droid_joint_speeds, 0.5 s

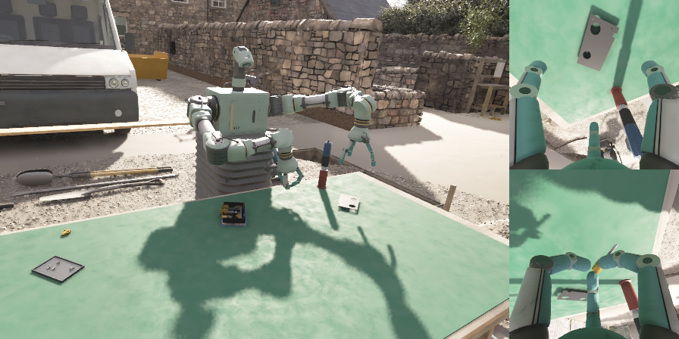R joints 74 13 -80 103 -133 101 107, 431 72 64, -2 28 -96, -64 74 23, 15, tips 0 -14 130, 15 7 131, -15 6 131. L joints 111 48 -107 86 -111 109 -89, 540 330 199, -1 0 -100, 0 -100 0, 142, tips 0 82 147, 71 -41 147, -71 -41 147. Torso joints 280. Base. Camera 1523 -789 650, -80 49 -35, 50 86 7

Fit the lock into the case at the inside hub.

[0.28, 0.38, -0.20, 0.01, 0.53, -0.15, -2.01, 0.99, 0.000, 0.000, 0.000, 0.000, 0.000, 0.000, 0.000, 0.000, 0.000, 0.00, 0.00, 0.00, 0.00, 0.00, 0.00, 0.00, 0.00, 0.000, 0.000, 0.000, 0.000, 0.000, 0.000, 0.000, 0.000, 0.000, 0.000, 0.000, 0.000, 0.000]
